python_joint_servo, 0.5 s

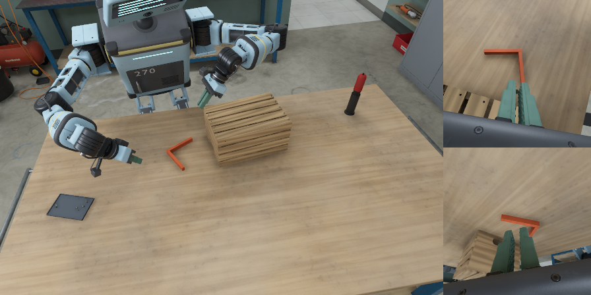R joints 111 30 -73 65 110 -93 79, 595 -152 159, -24 47 -85, -70 -69 -19, 10. L joints 123 60 -84 123 110 -61 -24, 439 135 220, 6 -62 -78, -100 -10 0, 6. Torso joints 364. Base. Camera 1342 -27 931, -66 17 -73, 30 95 -4
right.servo_j([1.945, 0.523, -1.272, 1.134, 1.911, -1.631, 1.376])
right.gripper.move(0.010)
left.servo_j([2.149, 1.040, -1.471, 2.148, 1.926, -1.056, -0.419])
left.gripper.move(0.006)
torso.move(0.364)
base.move(0.000, 0.000, 0.000)

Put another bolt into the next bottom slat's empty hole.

right.servo_j([1.963, 0.589, -1.363, 1.046, 1.755, -1.717, 0.742])
left.servo_j([2.141, 1.170, -1.510, 2.287, 1.895, -1.052, -0.420])
left.gripper.move(0.000)
